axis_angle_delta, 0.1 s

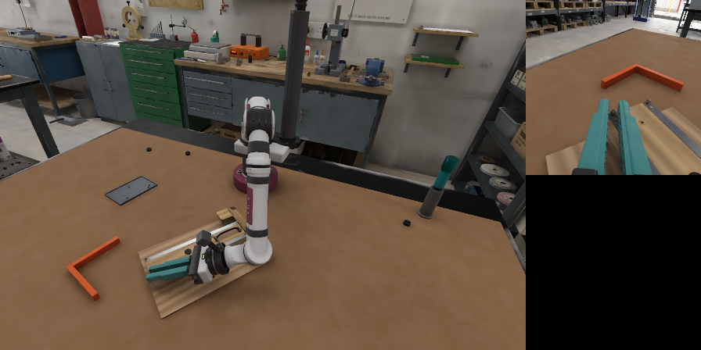R 517 -25 62, 43 -86 -28, -89 -45 0, 10. Camera 785 337 599, -78 -30 -55, -39 92 4

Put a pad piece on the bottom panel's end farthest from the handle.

position: -0.1 0.1 0.3; rotation: 0.77 0.47 0.43 0.1; gripper: 2.1
